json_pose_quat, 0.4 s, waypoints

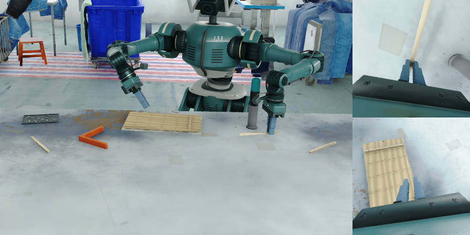R 596 -75 105, 0 60 -80, 95 25 19, 13. L 474 408 40, 1 -1 -100, -83 -56 0, 9. Base. Camera 2154 696 705, -87 -36 -35, -39 92 3
{"right": {"position": [0.596, -0.075, 0.105], "rotation": [0.184, -0.555, -0.770, -0.255], "gripper": 0.013}, "left": {"position": [0.474, 0.408, 0.040], "rotation": [0.005, 0.883, -0.469, 0.006], "gripper": 0.009}, "base": [0.000, 0.000, 0.000]}

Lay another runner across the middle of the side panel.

{"right": {"position": [0.548, -0.027, 0.149], "rotation": [0.157, -0.295, -0.895, -0.295], "gripper": 0.022}, "left": {"position": [0.475, 0.390, 0.114], "rotation": [0.029, 0.820, -0.569, 0.054], "gripper": 0.000}}
